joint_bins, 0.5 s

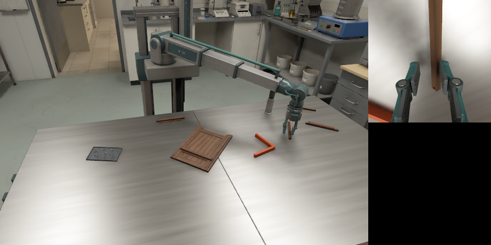R joints -40 83 205 207 0 -83 -108, 718 551 25, 0 0 -100, 53 85 0, 30. Torso joints 629. Base. Camera 1616 -253 773, -81 20 -55, 24 97 0

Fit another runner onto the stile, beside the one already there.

127 128 133 133 128 128 129 78 128 128 128 128
